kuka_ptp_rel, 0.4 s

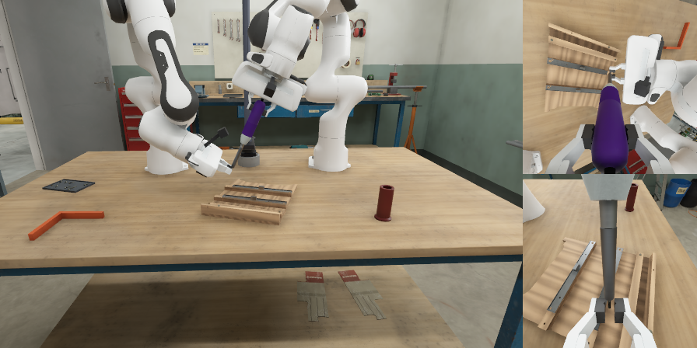R joints -8 16 33 143 97 45 25, 448 -63 888, 1 86 -51, 100 0 1, 10. L joints 3 -13 32 139 40 44 8, 445 32 1069, 0 -42 -91, 0 -91 42, 33. Camera 1343 5 1186, -94 4 -33, 4 100 0

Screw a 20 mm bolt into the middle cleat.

R: PTP_REL {A1 -1.17, A2 -1.93, A3 -0.75, A4 1.06, A5 -2.57, A6 1.58, A7 2.27}
R: GRIP(9.8)
L: GRIP(0.1)
